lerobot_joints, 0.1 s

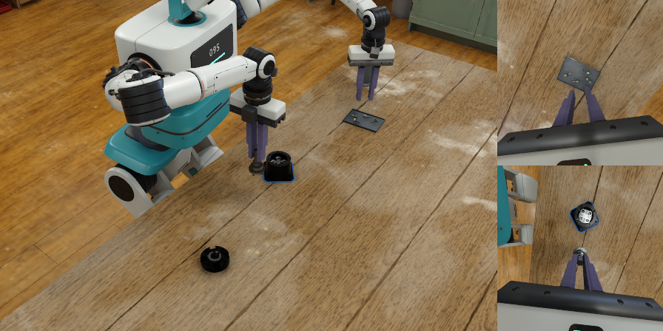R joints 123 39 -107 121 -66 82 -9, 351 -135 140, 0 -1 -100, 100 -7 0, 15. L joints 119 60 -123 97 -77 81 -27, 466 360 73, 0 1 -100, -86 -50 -1, 26. Torso joints 238. Base. Camera 850 -1059 982, -38 67 -64, 87 49 0
{"right_j1.pos": 123.2, "right_j2.pos": 38.6, "right_j3.pos": -106.9, "right_j4.pos": 121.3, "right_j5.pos": -65.6, "right_j6.pos": 81.6, "right_j7.pos": -8.7, "right_grip.pos": 11, "left_j1.pos": 118.8, "left_j2.pos": 59.8, "left_j3.pos": -123.0, "left_j4.pos": 97.2, "left_j5.pos": -77.1, "left_j6.pos": 81.1, "left_j7.pos": -27.3, "left_grip.pos": 20, "t1.pos": 237.7, "forward.pos": 0.0, "left.pos": 0.0, "turn_left.pos": 0.0}

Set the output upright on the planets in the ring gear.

{"right_j1.pos": 124.8, "right_j2.pos": 31.5, "right_j3.pos": -106.8, "right_j4.pos": 117.8, "right_j5.pos": -62.8, "right_j6.pos": 79.5, "right_j7.pos": 12.7, "right_grip.pos": 0, "left_j1.pos": 118.8, "left_j2.pos": 59.8, "left_j3.pos": -123.0, "left_j4.pos": 97.2, "left_j5.pos": -77.1, "left_j6.pos": 81.0, "left_j7.pos": -27.3, "left_grip.pos": 20, "t1.pos": 237.9, "forward.pos": 0.0, "left.pos": -0.1, "turn_left.pos": 0.0}
